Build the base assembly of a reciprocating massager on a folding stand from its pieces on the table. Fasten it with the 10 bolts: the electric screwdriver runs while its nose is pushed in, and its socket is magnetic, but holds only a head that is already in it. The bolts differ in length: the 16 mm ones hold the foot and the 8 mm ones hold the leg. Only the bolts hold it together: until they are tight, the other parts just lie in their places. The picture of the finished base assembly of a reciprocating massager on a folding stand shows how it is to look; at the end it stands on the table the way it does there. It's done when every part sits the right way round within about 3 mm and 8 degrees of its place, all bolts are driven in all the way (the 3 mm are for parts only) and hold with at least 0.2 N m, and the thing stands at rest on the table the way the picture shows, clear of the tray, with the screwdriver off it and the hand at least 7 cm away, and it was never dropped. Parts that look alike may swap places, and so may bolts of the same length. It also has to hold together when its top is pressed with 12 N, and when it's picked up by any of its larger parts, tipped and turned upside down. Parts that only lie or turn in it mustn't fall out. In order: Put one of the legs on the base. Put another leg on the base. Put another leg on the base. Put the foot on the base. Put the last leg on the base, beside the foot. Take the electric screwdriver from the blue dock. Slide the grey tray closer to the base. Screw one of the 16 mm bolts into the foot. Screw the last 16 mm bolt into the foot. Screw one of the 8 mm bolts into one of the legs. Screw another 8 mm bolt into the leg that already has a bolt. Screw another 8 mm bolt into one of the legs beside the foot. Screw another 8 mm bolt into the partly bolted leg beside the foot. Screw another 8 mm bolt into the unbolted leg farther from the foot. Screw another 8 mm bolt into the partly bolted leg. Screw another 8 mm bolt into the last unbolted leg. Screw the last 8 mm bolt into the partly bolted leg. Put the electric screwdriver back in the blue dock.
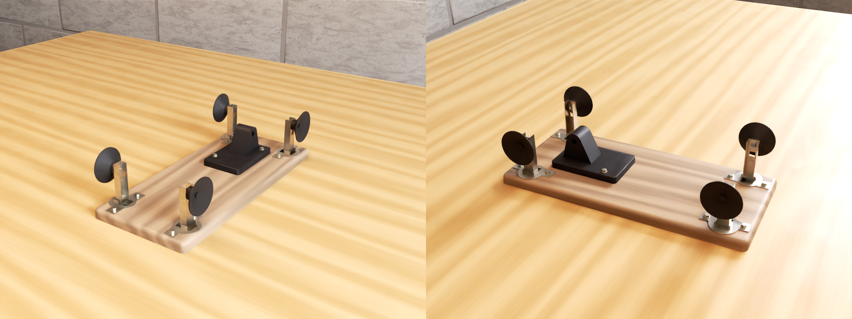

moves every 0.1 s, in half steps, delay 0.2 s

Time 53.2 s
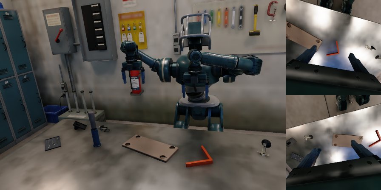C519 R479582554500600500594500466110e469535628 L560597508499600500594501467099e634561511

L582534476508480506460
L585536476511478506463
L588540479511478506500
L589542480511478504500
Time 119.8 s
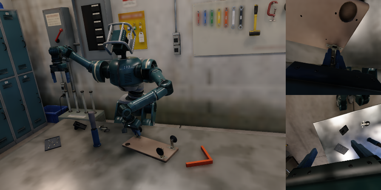C519 R349582604501600499593499463110e339536678 L478661538525591533419501559014e526595557

R478504511489520491500
R475506514488524489500e490524538
R474510515487528488500
R475512514485530483500e487540543
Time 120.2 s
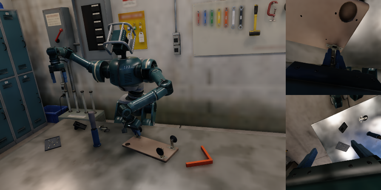C519 R345583606506599492587491451110e338540683 L478661538525591533419501559014e526595557

R477516513484532479500e487546543
R480520507483534475500e486554542
R486526502483534472500
R492528494484532469500e483572529
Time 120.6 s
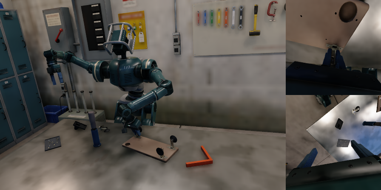C519 R339586609516596478570473434110e335549692 L478661538525591533419501559014e526595557

R502530485484530466500
R514530474485526462500e483580507
R526530463487522461500
R538526453488518460500e483580480
